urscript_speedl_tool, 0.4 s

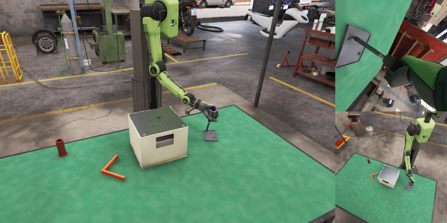R 288 705 1145, 30 15 -94, 93 15 32, 0, tips 35 63 103, 20 37 68, 6 36 67, -9 33 61. Base. Camera 846, 0 49 87, 100 -1 0

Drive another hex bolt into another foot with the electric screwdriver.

speedl(in_tool([0.013, 0.001, 0.004, 0.00, 0.02, 0.01]), a=5)
rq_move(255)
set_thumb([0.000, 0.000, 0.000])
set_index([0.000, 0.000, 0.000])
set_middle([0.000, 0.000, 0.000])
set_ring([0.000, 0.000, 0.000])
set_base([0.000, 0.000, 0.000])
